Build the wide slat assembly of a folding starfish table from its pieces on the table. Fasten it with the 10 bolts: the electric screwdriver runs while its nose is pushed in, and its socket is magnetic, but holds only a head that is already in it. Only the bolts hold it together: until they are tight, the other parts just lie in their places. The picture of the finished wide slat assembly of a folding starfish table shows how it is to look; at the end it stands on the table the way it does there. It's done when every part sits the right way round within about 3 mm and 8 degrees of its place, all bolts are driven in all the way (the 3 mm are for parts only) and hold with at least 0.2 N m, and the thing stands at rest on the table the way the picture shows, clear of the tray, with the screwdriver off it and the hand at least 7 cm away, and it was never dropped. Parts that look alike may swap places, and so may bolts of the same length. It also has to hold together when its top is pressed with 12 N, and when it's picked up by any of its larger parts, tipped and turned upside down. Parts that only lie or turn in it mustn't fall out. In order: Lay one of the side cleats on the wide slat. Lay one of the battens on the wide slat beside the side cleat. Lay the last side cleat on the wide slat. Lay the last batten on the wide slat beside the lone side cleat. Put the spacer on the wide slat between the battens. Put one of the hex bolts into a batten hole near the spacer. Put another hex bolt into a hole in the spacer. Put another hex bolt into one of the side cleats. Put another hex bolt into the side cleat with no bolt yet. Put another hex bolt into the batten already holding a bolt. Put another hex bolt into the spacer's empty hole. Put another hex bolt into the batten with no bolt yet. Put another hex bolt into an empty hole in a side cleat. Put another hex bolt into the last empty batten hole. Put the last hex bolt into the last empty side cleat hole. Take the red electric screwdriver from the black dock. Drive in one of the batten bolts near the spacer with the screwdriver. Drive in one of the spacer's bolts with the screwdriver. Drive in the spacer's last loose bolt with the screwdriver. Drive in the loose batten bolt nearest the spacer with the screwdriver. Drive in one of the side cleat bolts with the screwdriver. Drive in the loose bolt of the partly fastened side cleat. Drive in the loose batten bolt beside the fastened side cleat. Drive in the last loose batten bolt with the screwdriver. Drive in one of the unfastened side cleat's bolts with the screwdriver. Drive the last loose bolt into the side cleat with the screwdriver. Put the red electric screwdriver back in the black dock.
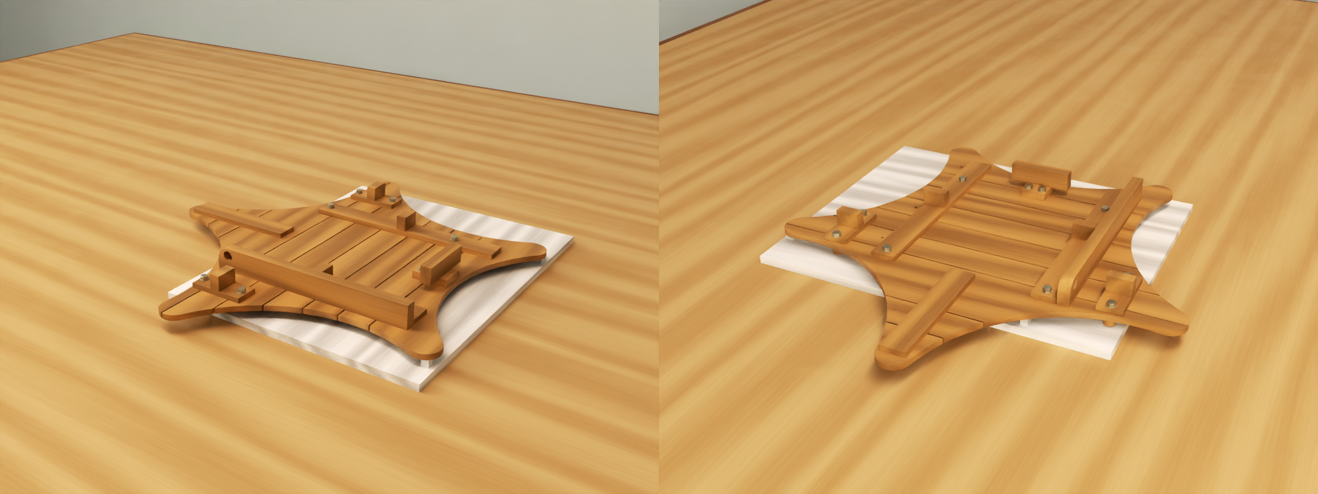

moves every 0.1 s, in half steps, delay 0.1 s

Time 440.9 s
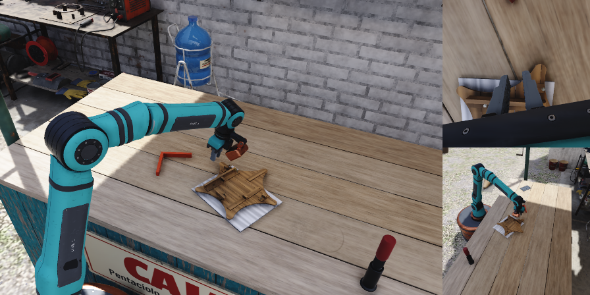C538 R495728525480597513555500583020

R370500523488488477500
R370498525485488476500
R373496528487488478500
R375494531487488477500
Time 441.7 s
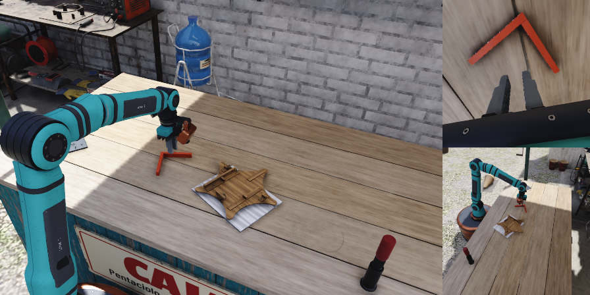C538 R452727535507600496543500590020

R377496529489488476500
R379498527490488476500
R379502526490488476500
R377506525492488475500
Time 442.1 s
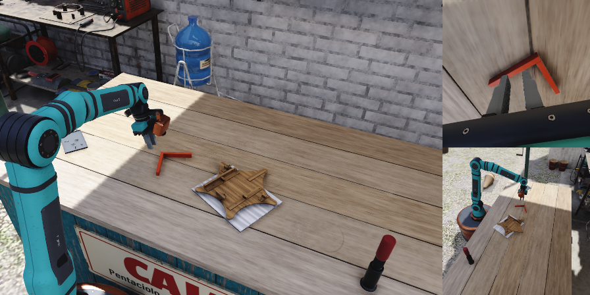C538 R434727540521597492537500593020

R375506525491488476500
R375504529491488475500
R376500533492488475500
R378498532494488475500
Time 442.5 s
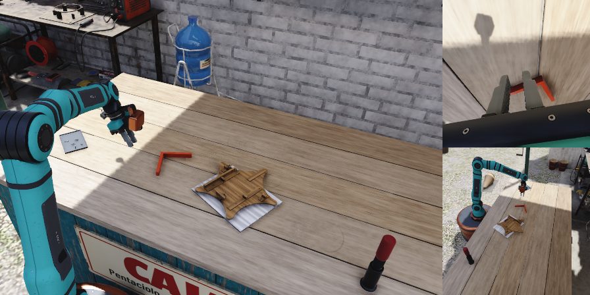C538 R411728545538592488530500596020

R379500529495488474500
R379504529493488475500
R377510529494488477500
R380514530494488477500
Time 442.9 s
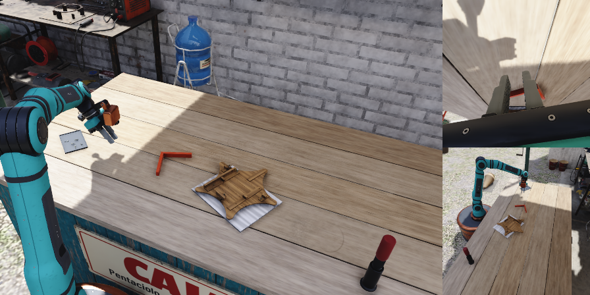C538 R390728551553584488523500597020

R380518530495488477500
R380520534495488475500
R381524538497488474500
R381524540498488474500
